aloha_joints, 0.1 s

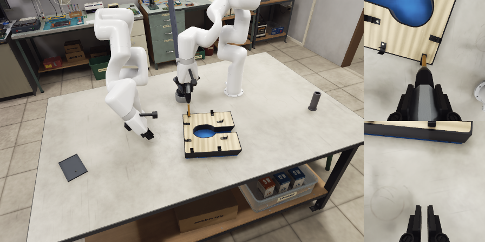R joints -23 -19 15 160 45 48 -122, 365 -299 104, 8 44 -90, 98 -19 0, 8. L joints 49 -11 15 128 4 63 61, 235 -43 232, -1 -1 -100, 0 -100 1, 29. Camera 1276 -384 923, -74 21 -64, 32 95 -6
[0.853, -0.200, 0.258, 2.236, 0.066, 1.098, 1.073, 0.32, -0.402, -0.340, 0.256, 2.796, 0.779, 0.829, -2.126, 0.09]

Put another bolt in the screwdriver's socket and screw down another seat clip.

[0.854, -0.201, 0.259, 2.239, 0.067, 1.097, 1.074, 0.01, -0.402, -0.340, 0.256, 2.796, 0.779, 0.830, -2.126, 0.10]
